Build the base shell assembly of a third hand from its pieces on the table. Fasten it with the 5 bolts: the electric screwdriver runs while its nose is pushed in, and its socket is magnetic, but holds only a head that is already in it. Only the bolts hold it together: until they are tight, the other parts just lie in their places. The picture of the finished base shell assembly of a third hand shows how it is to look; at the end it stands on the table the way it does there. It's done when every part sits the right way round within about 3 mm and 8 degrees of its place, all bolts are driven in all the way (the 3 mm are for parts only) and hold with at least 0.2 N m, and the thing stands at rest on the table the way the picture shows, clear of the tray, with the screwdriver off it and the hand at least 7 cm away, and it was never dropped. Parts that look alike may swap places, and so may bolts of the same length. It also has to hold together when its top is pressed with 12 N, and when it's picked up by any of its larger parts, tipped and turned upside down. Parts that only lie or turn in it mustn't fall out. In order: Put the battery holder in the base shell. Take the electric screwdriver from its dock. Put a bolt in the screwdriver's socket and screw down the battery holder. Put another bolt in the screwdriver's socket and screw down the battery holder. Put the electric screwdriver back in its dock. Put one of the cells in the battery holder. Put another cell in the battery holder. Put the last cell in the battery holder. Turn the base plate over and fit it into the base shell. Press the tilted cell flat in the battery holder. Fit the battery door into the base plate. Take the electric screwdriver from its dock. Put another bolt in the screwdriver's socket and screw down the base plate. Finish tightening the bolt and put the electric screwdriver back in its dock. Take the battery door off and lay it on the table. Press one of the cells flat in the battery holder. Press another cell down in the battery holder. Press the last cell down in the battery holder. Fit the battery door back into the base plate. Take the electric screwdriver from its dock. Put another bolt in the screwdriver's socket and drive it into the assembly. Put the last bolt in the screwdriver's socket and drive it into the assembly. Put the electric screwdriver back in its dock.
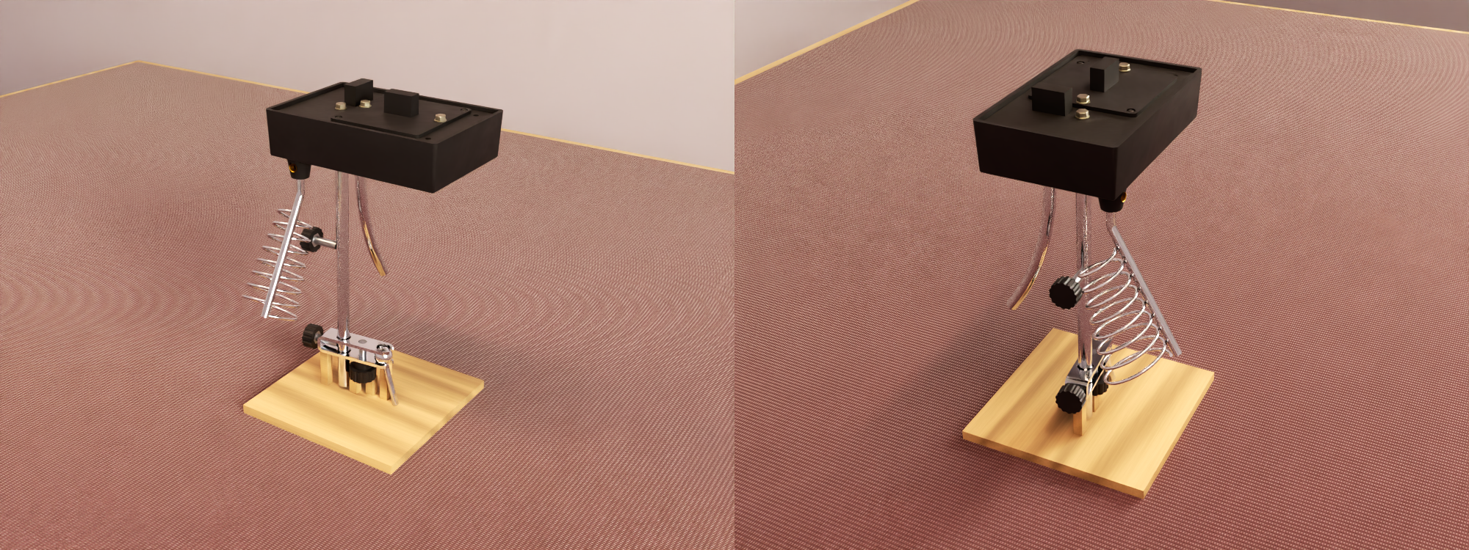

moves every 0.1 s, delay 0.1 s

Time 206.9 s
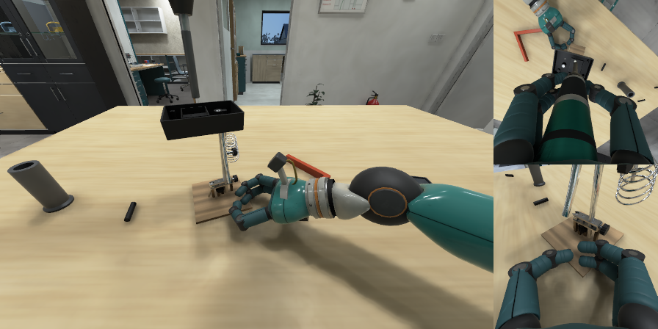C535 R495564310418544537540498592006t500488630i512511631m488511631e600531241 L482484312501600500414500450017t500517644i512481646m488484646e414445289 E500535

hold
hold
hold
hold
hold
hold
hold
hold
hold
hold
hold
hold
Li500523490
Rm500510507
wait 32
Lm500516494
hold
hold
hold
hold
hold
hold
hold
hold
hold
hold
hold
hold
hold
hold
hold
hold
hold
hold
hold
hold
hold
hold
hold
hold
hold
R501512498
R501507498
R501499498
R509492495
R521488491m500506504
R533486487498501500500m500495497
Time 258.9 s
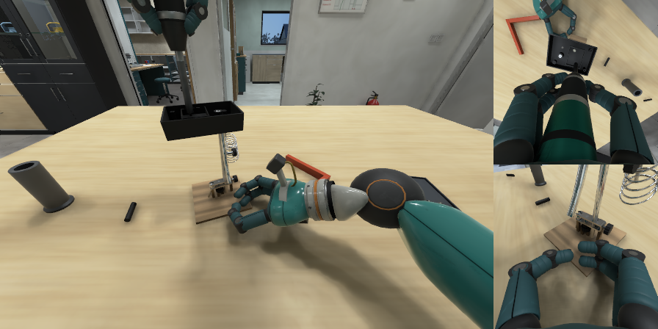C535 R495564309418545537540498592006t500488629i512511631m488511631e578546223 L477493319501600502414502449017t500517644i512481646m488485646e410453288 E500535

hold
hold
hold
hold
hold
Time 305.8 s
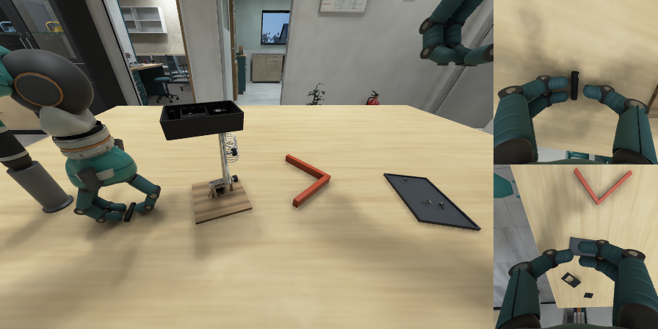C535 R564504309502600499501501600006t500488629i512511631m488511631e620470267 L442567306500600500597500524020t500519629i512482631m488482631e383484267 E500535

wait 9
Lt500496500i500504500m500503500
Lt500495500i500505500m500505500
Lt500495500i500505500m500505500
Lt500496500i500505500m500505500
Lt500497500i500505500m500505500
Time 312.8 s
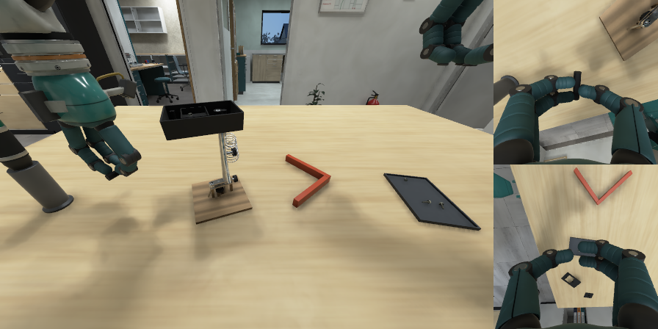C535 R564504309502600499501501600006t500488629i512511631m488511631e620470267 L447540307501600500588499453004t500512630i512491631m488491631e382471270 E500535

L509465503501535500500
L509466503500535500500
L509465503500534500500
L509465502500534500500
L508465502501534500500
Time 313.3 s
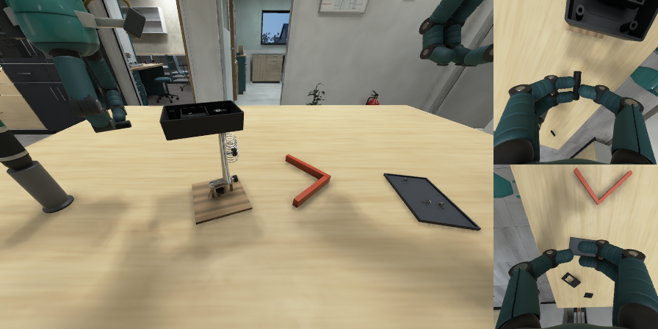C535 R564504309502600499501501600006t500488629i512511631m488511631e620470267 L452521309501600501542500409004t500512630i512491631m488491631e385462273 E500535

L509465502501534500500i500504498
L510465502500534500500
L515472504500534500500e513488510
L522484506500534500500
L528494508501535500500
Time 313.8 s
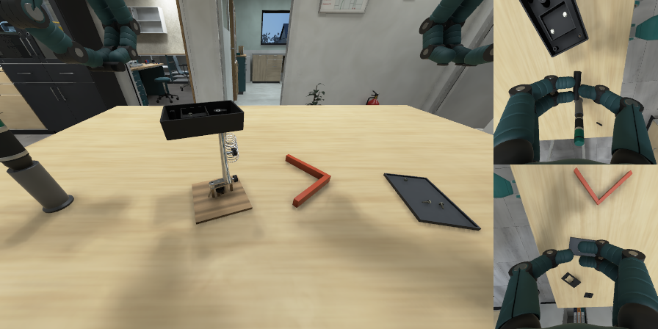C535 R564504309502600499501501600006t500488629i512511631m488511631e620470267 L459504310502600501478501402004t500512630i512491631m488491631e390454276 E500535

L532501509501535500500
L532508508501534500500
L530515507501534500500
L529519507501534500500
L528521508501533500500e524510511
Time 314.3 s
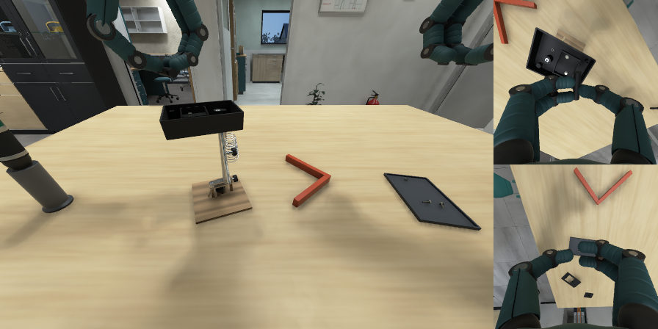C535 R564504309502600499501501600006t500488629i512511631m488511631e620469267 L476507314502600500423502436004t500512630i512491631m488491631e404458286 E500535

L522522506501527499500
L512523503501517499500
L505518500501509500500
L501507500
hold
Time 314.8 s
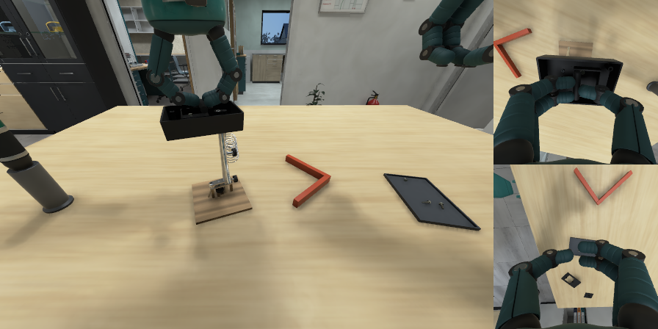C535 R564504309502600499501501600006t500488629i512511631m488511631e620470267 L484518316502600501405502468004t500512630i512491631m488491631e413464290 E500535

hold
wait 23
L500501501
L499502501
L499503501
L500503500
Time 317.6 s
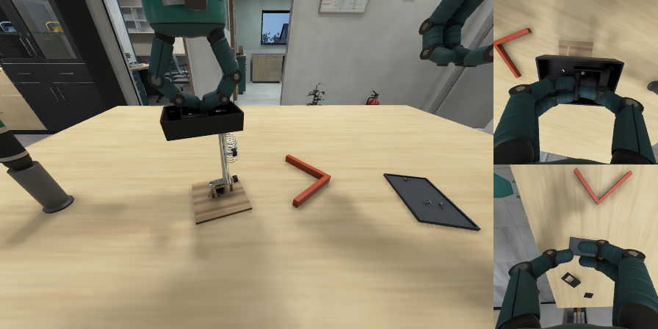C535 R564504309502600499501501600006t500488629i512511631m488511631e620470267 L484518316502600501405502467004t500512630i512491631m488491631e412464290 E500535

Lt500496498
L500501500
hold
hold
hold
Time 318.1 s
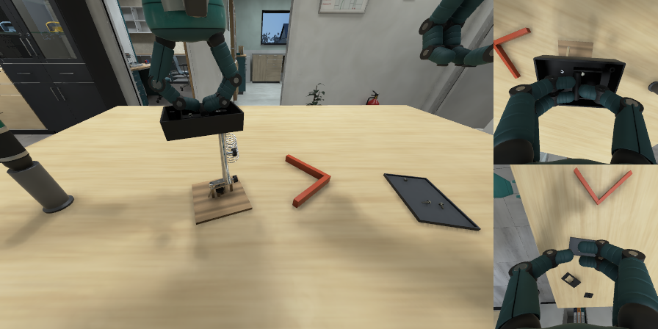C535 R564504309502600499501501600006t500488629i512511631m488511631e620470267 L484519316502600501405502467004t500512630i512491631m488491631e412465290 E500535

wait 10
Lt500495497
hold
hold
hold
hold
hold
hold
hold
hold
hold
L500501500m500503498
L501501500
L501501499t500497499i500502499m500502499
Lt500499500i500501500m500501500
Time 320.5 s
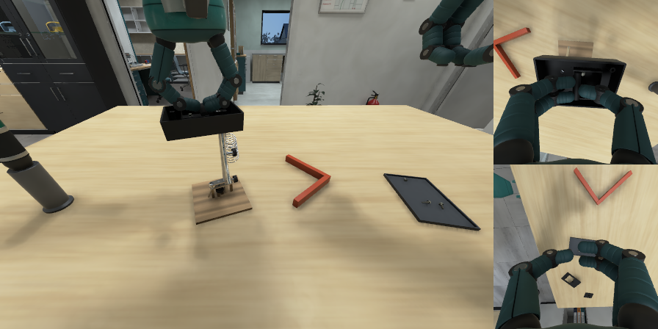C535 R564504309502600499501501600006t500488629i512511631m488511631e620470267 L484520317502600501405502467004t500512630i512491631m488491631e413465290 E500535

Lt500501500i500499500m500499500
Lt500502500i500498500m500498500
Lt500501500i500499500m500499500
Lt500501500i500496500m500497500
hold
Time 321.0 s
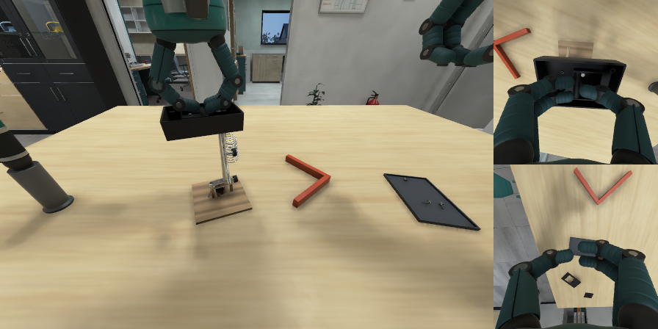C535 R564504309502600499501501600006t500488629i512511631m488511631e620470267 L484520316502600501405502467007t500514630i512490631m488490631e413465290 E500535

hold
Lt500502500i500497500m500497500
hold
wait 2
L500498500
L500494500
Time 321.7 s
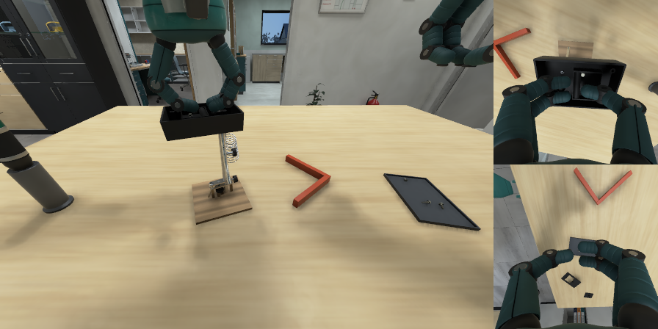C535 R564504309502600499501501600006t500488629i512511631m488511631e620470267 L484520316502600501405502467013t500516630i512485631m488486631e413465290 E500535

L497489501
L490486502
L482485503499500501500
L474488505i500500499
L471491505499501501500
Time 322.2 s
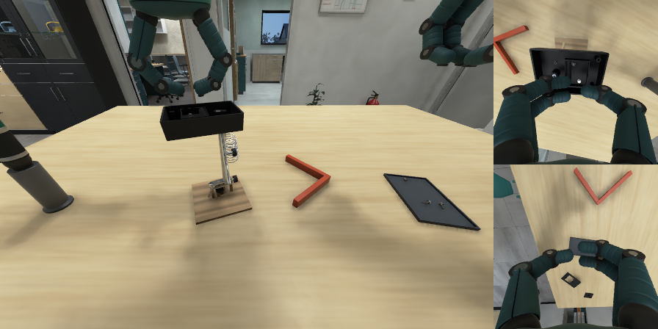C535 R564504309502600499501501600006t500488629i512511631m488511631e620470267 L478513317502600501405502467013t500516630i512485631m488486631e410462288 E500535

L473494504
L481497503500500501500
L491499502t500500499
hold
hold
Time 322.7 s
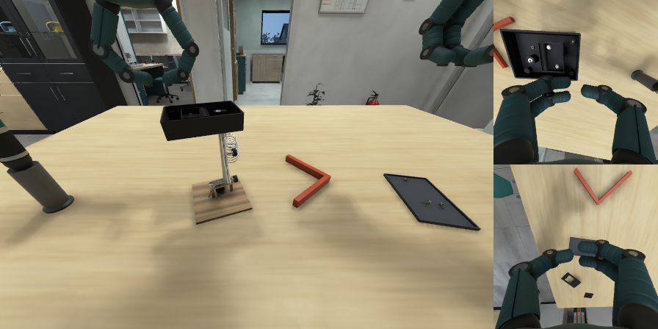C535 R564504309502600499501501600006t500488629i512511631m488511631e620470267 L468511319500600500405500468013t500516630i512485630m488486631e402460285 E500535

L500500500
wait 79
L498498499t500506500i500494500m500494500
L491491497500502500500t500514501i500486500m500485500
L481487494500504500500t500514501i500486500
L466489490500507500500
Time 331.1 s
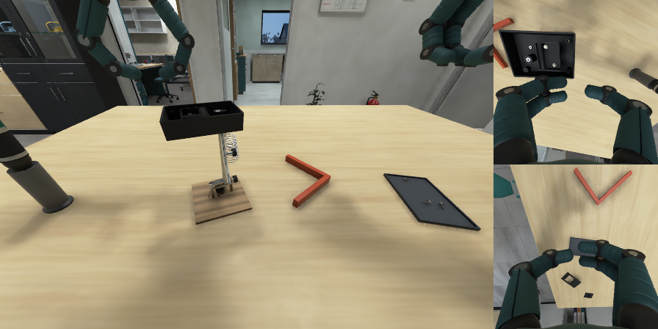C535 R564504309502600499501501600006t500488629i512511631m488511631e620470267 L465508318500600500405500470029t500524630i512478631m488478631e400460284 E500535

L455493486500509500500e464491473
L451494484500510500500
L451496484499510501500
L451496485499510501500
L451495486500510500500t500499499
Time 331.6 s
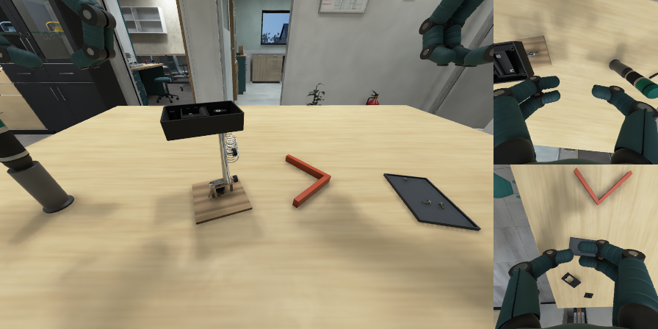C535 R564504309502600499501501600006t500488629i512511631m488511631e620470267 L441505311500600500401500487043t500531630i512471631m488471631e382455269 E500535

L451495486500510500500
L451496485499510500500
L451497483499510500500
L451499482500510501500
L451500483500510501500
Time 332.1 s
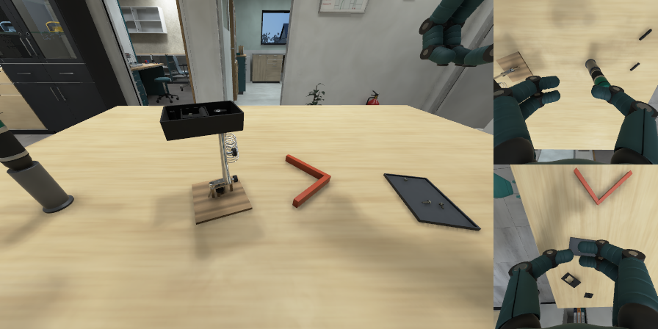C535 R564504309502600499501501600006t500488629i512511631m488511631e620470267 L413503302500600500400500506042t500530629i512471631m488471631e368450246 E500535

L451502484500510500500
L451507484500511500500
L453514485500511501500
L456523486500511501500
L459530488500511500500
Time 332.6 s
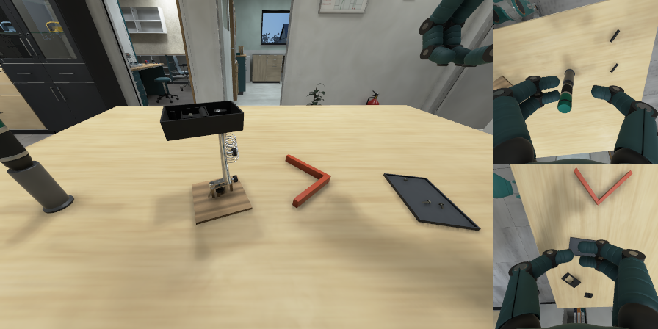C535 R564504309502600499501501600006t500488629i512511631m488511631e620470267 L387507293500600500403500526042t500530629i512471631m488471631e364441224 E500535

L463534490500511500500
L467537491500510500500
L469538491500510501500
L469539491500510501500
L468539492501510500500
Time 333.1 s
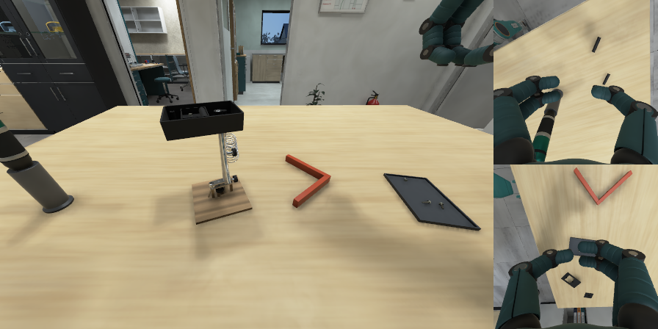C535 R564504309502600499501501600006t500488629i512511631m488511631e620470267 L368527288500600499411500545042t500530629i512471631m488471631e364440219 E500535

L467540492501510500500
L467540491500510501500
L468540491500510501500
L469540491500510500500
L473538492500509500500
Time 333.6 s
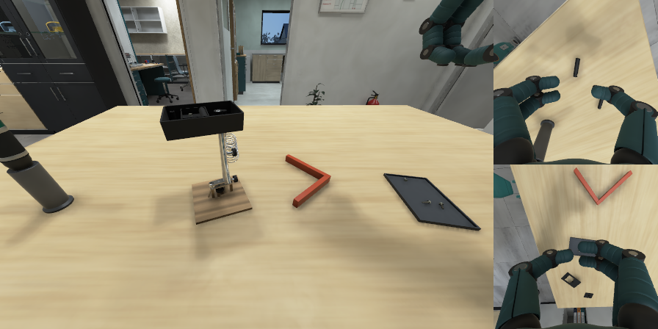C535 R564504309502600499501501600006t500488629i512511631m488511631e620470267 L351547284500600500420500559042t500530629i512471631m488471631e362447223 E500535

L483533494501505501500e499516511
Re500500500 L493525497501502501500
L499512499
hold
hold
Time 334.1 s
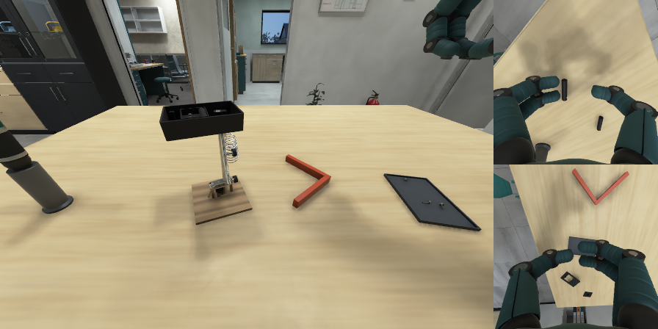C535 R564504309502600500501500600006t500488629i512511631m488511631e620469266 L343562281500600501425499566042t500530629i512471630m488471631e361455227 E500535

hold
hold
hold
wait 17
L501500501
L505502505
